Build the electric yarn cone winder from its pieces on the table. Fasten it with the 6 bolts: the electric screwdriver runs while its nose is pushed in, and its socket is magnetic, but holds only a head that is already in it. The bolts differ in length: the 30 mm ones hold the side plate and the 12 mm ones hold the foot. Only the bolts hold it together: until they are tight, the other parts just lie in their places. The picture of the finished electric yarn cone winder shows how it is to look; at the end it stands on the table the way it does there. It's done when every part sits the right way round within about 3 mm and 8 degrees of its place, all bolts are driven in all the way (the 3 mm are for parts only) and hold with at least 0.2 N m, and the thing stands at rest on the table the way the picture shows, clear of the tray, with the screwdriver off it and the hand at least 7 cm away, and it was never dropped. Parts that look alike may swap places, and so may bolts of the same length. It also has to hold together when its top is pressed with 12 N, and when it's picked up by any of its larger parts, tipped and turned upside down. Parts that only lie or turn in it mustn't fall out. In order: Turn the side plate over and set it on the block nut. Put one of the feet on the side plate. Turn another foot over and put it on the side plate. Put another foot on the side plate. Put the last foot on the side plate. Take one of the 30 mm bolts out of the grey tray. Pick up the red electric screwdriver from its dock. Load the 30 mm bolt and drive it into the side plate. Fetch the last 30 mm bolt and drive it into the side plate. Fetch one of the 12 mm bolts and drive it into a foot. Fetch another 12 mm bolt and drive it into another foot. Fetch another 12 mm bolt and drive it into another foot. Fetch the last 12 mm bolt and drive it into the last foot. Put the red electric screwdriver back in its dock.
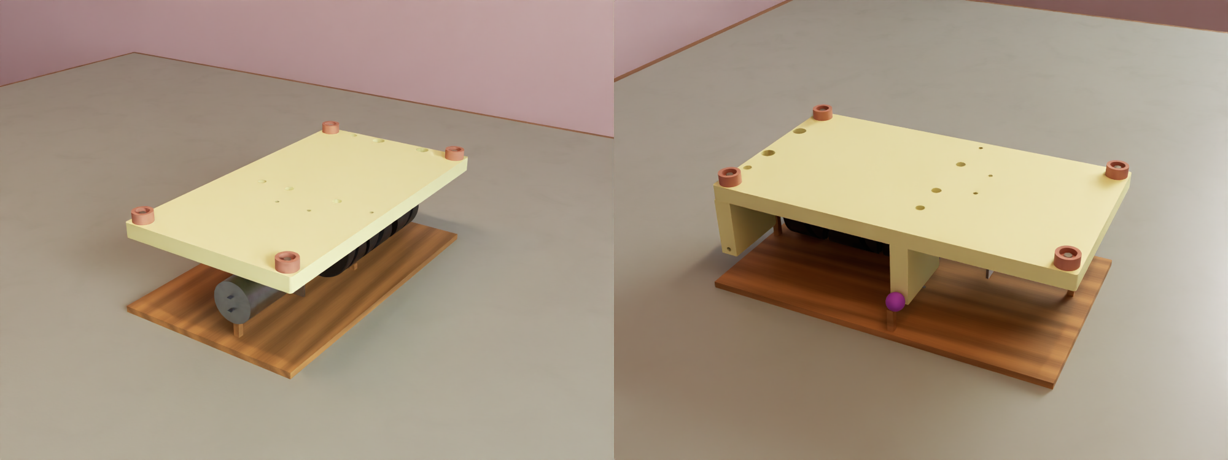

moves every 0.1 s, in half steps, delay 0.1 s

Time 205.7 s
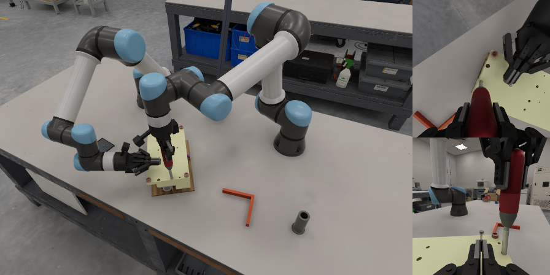C544 R446693415600507504504499400002 L459670403500600501449499586033

L504490503
L503480501
L502462499
L497440504501506502500
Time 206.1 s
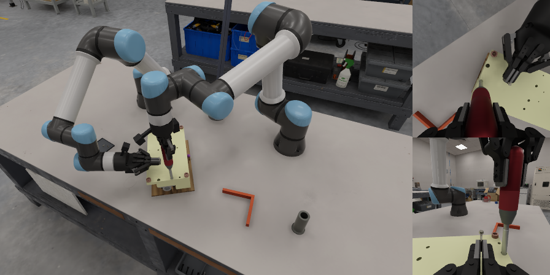C544 R446693415600507504504499400002 L460668403499600500449499586033

L493422508500512504500
L486408516499518507500
L480406526499522507500
L477416534499522507500
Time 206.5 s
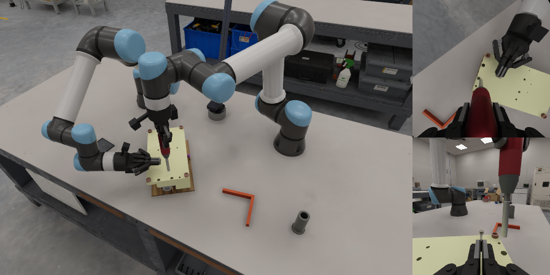C544 R446693415600507504504499400002 L459653405496600501456497590033

L476434537498520505500
L479462533500516504500
L484490526500512504500
L490512516
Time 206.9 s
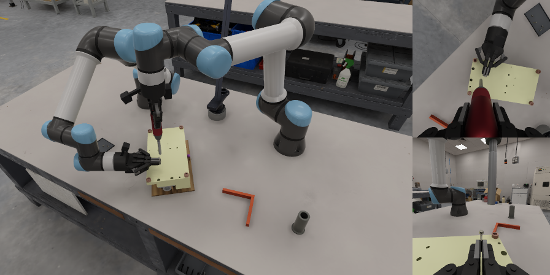C544 R446693415600507504504499400002 L454639412491600500470497595033

L498522505
L501518502
L502506499500502500500
hold
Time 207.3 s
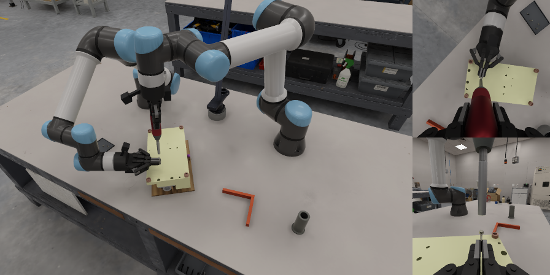C544 R446693415600507504504499400002 L453643415490600501472496596033

L500498500
hold
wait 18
L500502500
L499508503
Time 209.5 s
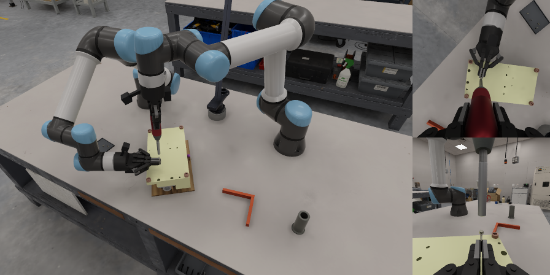C544 R446693415600507504504499400002 L453643414490600501473497596033

L497514504
L496518502498500501500
L498518501
L498510501
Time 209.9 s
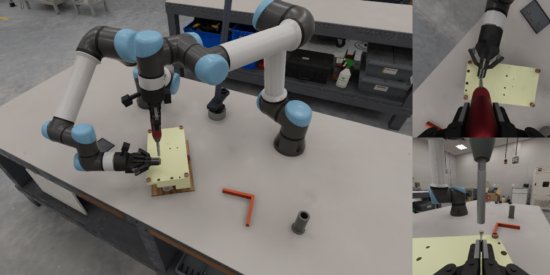C544 R446693415600507504504499400002 L452646415490600500473497596033

L500504500
L500502500
hold
hold
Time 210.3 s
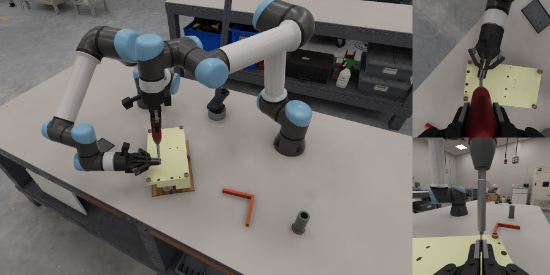C544 R446693415600507504504499400002 L452648415490600500473497596033

L498498501
L498500501
L497500499
hold
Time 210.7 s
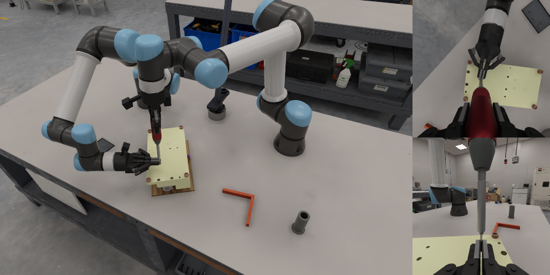C544 R446693415600507504504499400002 L452648415490600500473498596033

L497500499501492502500
L496500500502476499500
L493500499503466496500
L493500499503462496500
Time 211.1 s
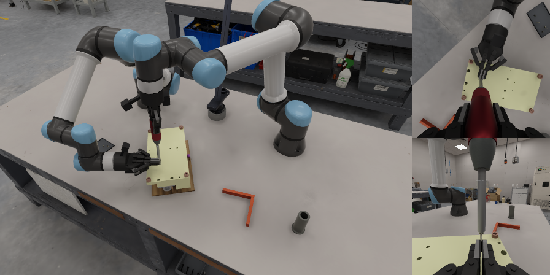C544 R446693415600507504504499400002 L451648415492600500462497593033

L495498498502462499500
L496498500502462499500
L496498500502462499500
L497498499500462500500
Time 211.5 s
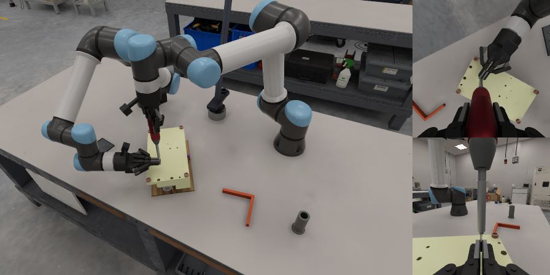C544 R446693415600507504504499400002 L450648415495600500437497578033

L497498499500462500500
L496498500500462500500
L496500500502462499500
L496498500500462500500
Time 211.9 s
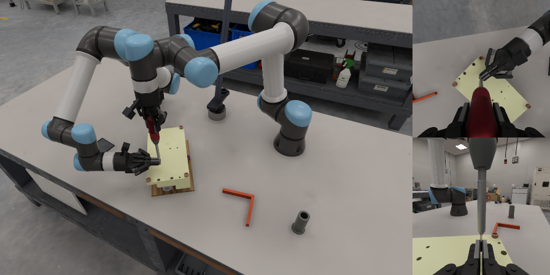C544 R446693415600507504504499400002 L449648415496600499418497556033

L496500500500462500500
L496500500499462498500
L497500499501462497500
L498500501501462497500
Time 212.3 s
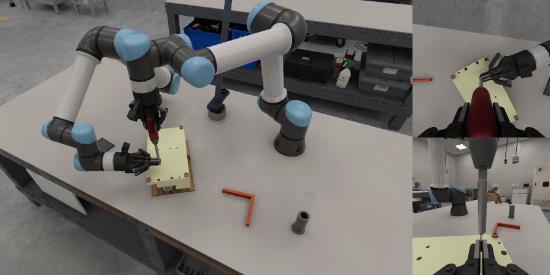C544 R446693415600507504504499400002 L448648415498600498405499530033

L498500501499462498500
L498500501500462500500
L500500500500472500500
L502500499500494500500
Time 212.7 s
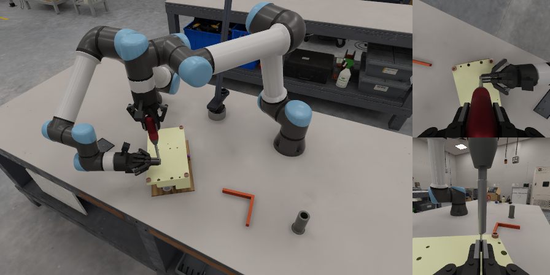C544 R446693415600507504504499400002 L448648415499600498400499502033

L502500499500506500500
hold
hold
hold
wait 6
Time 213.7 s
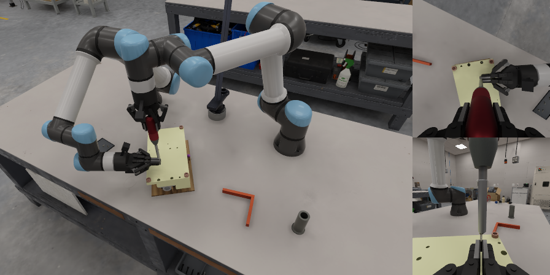C544 R446693415600507504504499400002 L448648415499600498400499504033

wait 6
L500498500
L498490501
L498482501
L498478501
L499482498
hold
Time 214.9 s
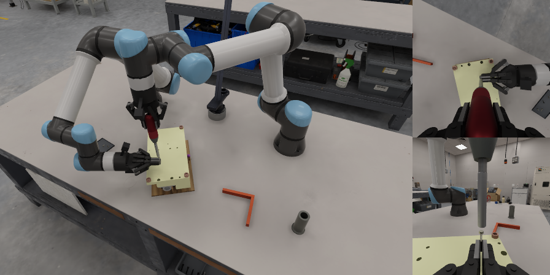C544 R446693415600507504504499400002 L448646415499600498400500504033

hold
hold
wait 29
L503500501501500502500
L511504503501500506500
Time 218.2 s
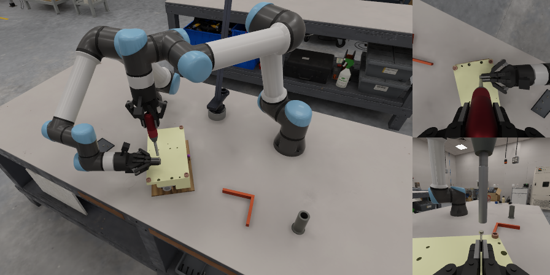C544 R446693415600507504504499400002 L448644415499600498400499504033

L517508502500500509500
L519510502499500512500
L514508502500500509500
L507504501
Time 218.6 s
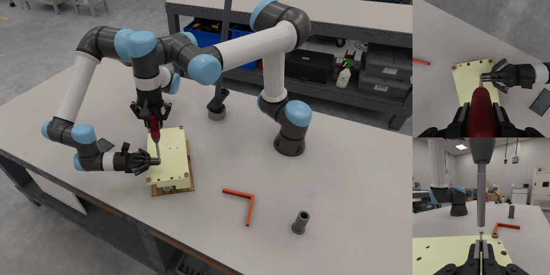C544 R446693415600507504504499400002 L451646415493600499400493504033

L502504499
L500502500
L498502501
hold
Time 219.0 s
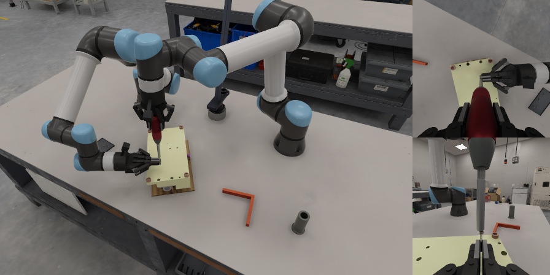C544 R446693415600507504504499400002 L452647415492600499400492504033

hold
L499498498
hold
L498500501
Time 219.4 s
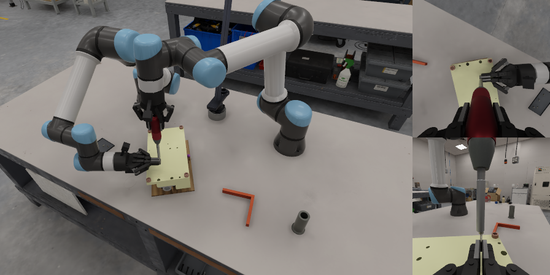C544 R446693415600507504504499400002 L452648415492600499400492504033

L496500502499510498500
L496500500498524496500
L495500498498534496500
L495502498498538496500
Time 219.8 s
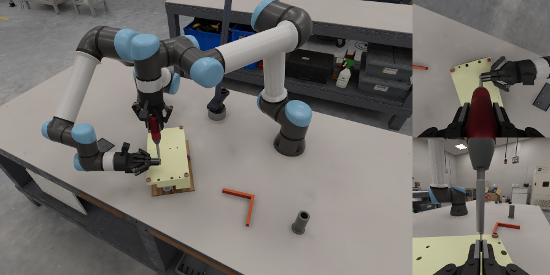C544 R446693415600507504504499400002 L451648415493600499401494516033

L495502498498538496500
L496500497498538496500
L496500497499538498500
L496500500499538498500
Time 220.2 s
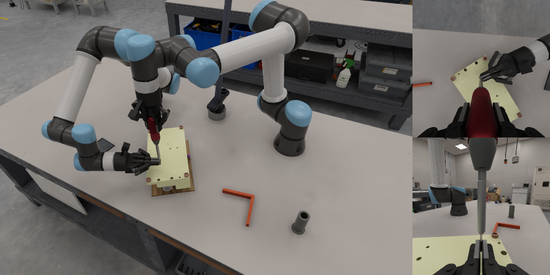C544 R446693415600507504504499400002 L450648415496600499410496544033

L496498500499538498500
L496498500499538498500
L497498499499538498500
L498498501499538498500
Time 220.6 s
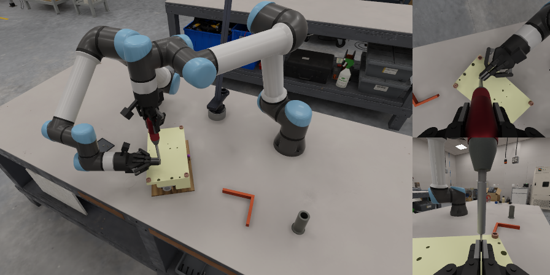C544 R446693415600507504504499400002 L449648415497600500426498567033

L498498501499538498500
L497498499499538498500
L497498499501538497500
L496496500499536498500
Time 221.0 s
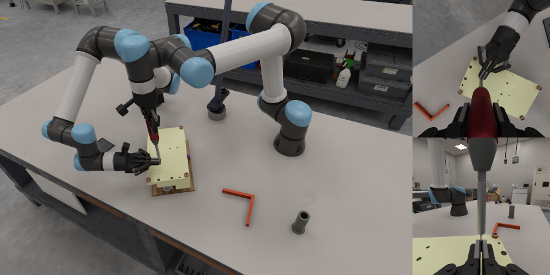C544 R446693415600507504504499400002 L448648415499600500449499586033

L497496499499538498500
L497496499500538500500
L499496498501526502500
L500498500498506501500
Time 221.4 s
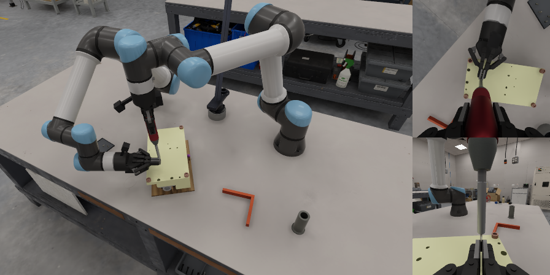C544 R446693415600506504504499400002 L448648415500600501474499597033

L500498500498494501500
hold
hold
hold
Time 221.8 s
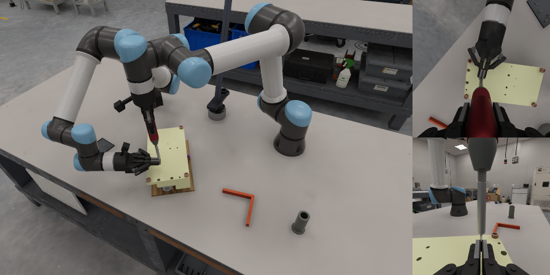C544 R446693415600507504504499400002 L448648415500600501473500596033

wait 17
R500500500500498500514
R500500500500498500508
R500500500500500500500
hold
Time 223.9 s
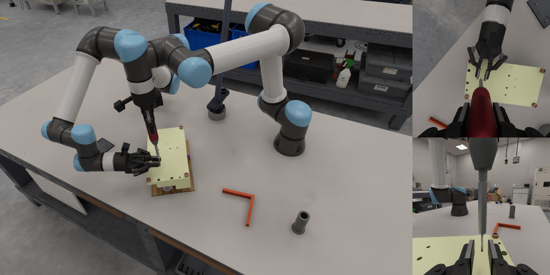C544 R446693415600507505505499400020 L448648414500600500473500596033

R497502499 L500496500
R490502498 L501492502
R474504502502502504500 L500490496
R452508507507508510500 L498492479
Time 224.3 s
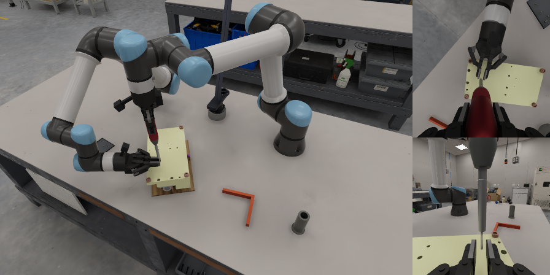C544 R445693414600507504504499400014 L448648415500600500473500596033

R439512513512514514495 L497508459
R437514521517520520500 L494532440501500502500
R440516529521522523500 L494548440
R442514532520524526500 L497544463501500502500
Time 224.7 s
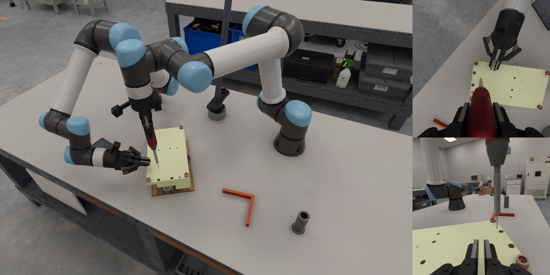C544 R433696417599516496495508400008 L447650406499600500473500596033

R443514529520524526500 L499530485
R444514527521524527500 L500514496
R446516526521524527500
R448512525521524527500 L500496500
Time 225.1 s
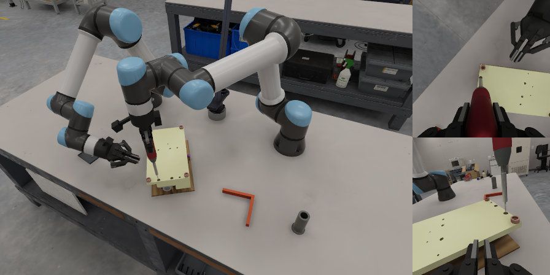C544 R421699423592535483475520405008 L447658401499600501473499596033

R446510526521524527500
R448512527520522526500
R450514526520524526500
R451516527522524525500
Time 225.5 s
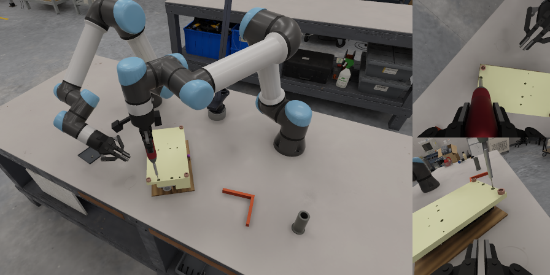C544 R409702429581554475455528415008 L447657401499600501473499596033

R449516528523524527500
R449516528521522527500
R449516528520522526500
R448514527522522525500
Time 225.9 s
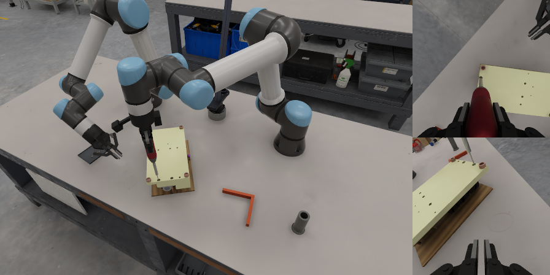C544 R398705435564571472436530429008 L447657401499600501473499596033

R449516528523524527500
R449516531521524527500
R447516532520522526500
R445512528522522525500
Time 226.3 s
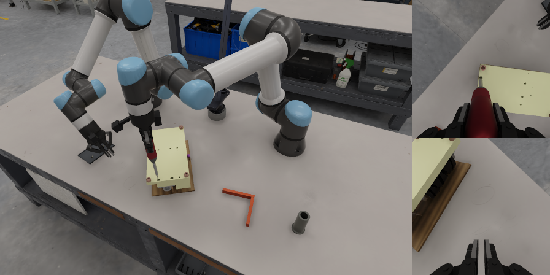C544 R387709441545585474420527446008 L447657401499600501473499596033

R445514528522522525500
R447516528523522527500
R447518528523522527500
R443520529523522527500
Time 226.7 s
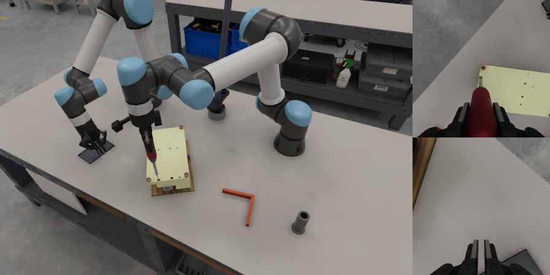C544 R376711446529594481410520462008 L447657401499600501473499596033

R440522531520522526500
R442524532519522524500
R451528527517518520500
R465530520512510514500
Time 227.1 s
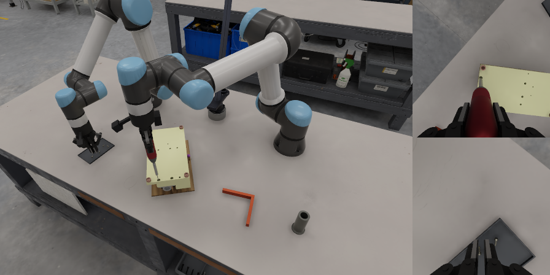C544 R362717454507600494402506483008 L447657401498600501473499596033

R481526512506504508500
R493514504504502503500
hold
hold
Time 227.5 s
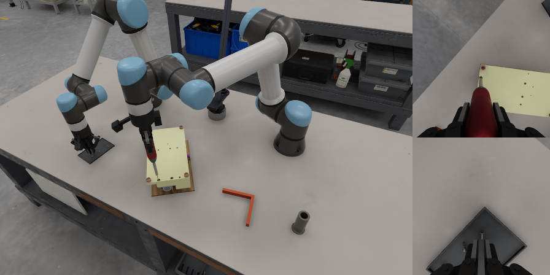C544 R357721456500600499401500488008 L447657401499600501473499596033

hold
hold
hold
hold
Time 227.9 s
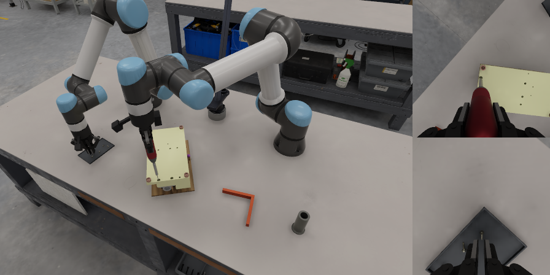C544 R357722456500600500401500488008 L447657401499600501473499596033

hold
hold
hold
hold
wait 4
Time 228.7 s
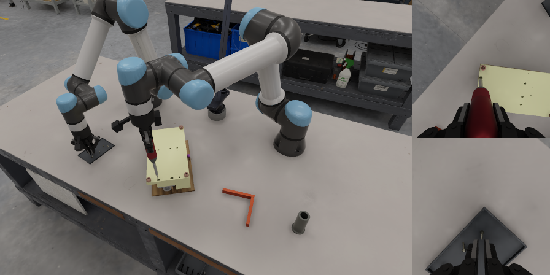C544 R357722456500600500401500488008 L447657401499600501473499596033

hold
hold
hold
hold
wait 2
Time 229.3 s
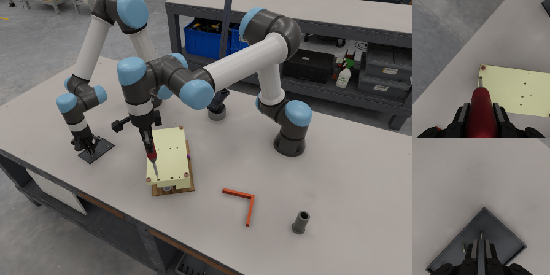C544 R357722456500600500401500488008 L447657401499600501473499596033

hold
hold
hold
hold
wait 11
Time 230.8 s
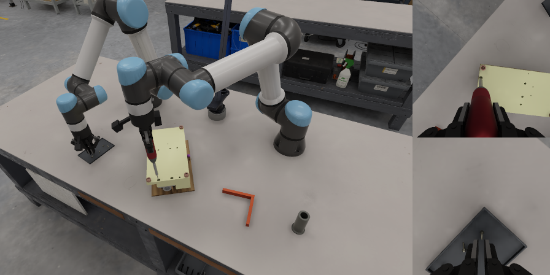C544 R357722456500600500401500488008 L447657401499600501473499596033

R500508500 L501502502
R499514498 L501506502
R499516498 L501510502
R498510501 L501510502
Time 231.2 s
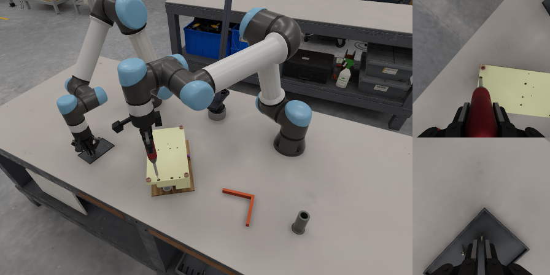C544 R357724456500600500401500488008 L447658401498600501473499596033

R498506501 L501510502
R500506500 L500510500
L499510498
R500504500 L499506498
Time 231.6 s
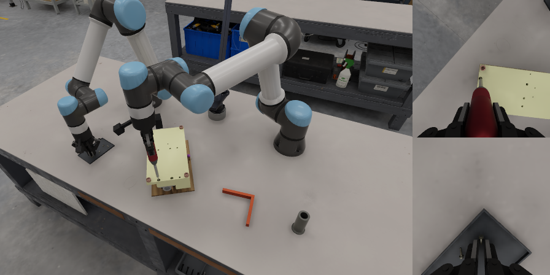C544 R357725456500600500401500488008 L447661402499600501473499596033

hold
R498504501 L500500500
hold
hold
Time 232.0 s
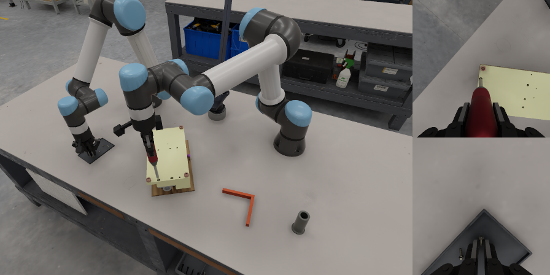C544 R357725456500600500401500488008 L447662401498600501473499596033

L500500500
L499502498
hold
hold
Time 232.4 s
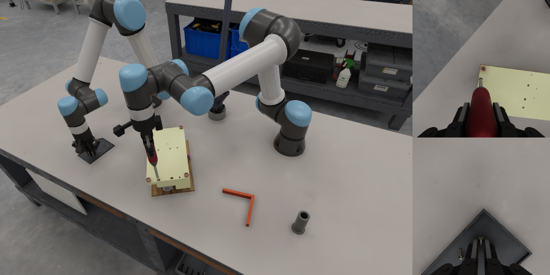C544 R356725456500600500401500488008 L447662401498600501473499596033

hold
hold
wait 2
R500504500500500500495 L500500500
L500506500
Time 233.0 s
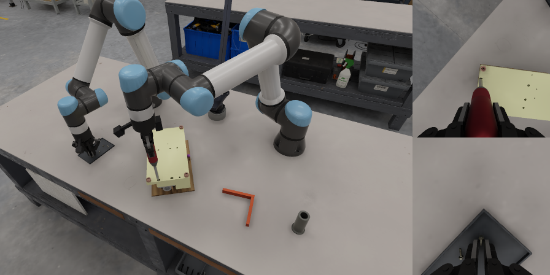C544 R356725456500600500401500488008 L447663401499600501473499596033

R500504500500500500494 L498512501
L499512503
L501508502
L500504500
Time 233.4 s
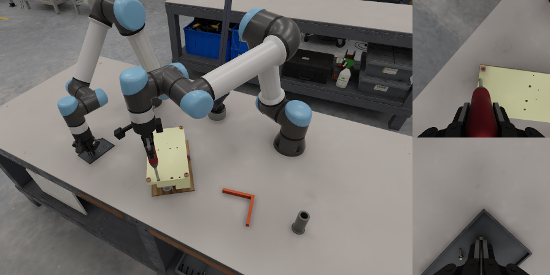C544 R356725456500600500401500488002 L447665401499600501473499596033

L500502500
L503502501
L503502501
L500502500
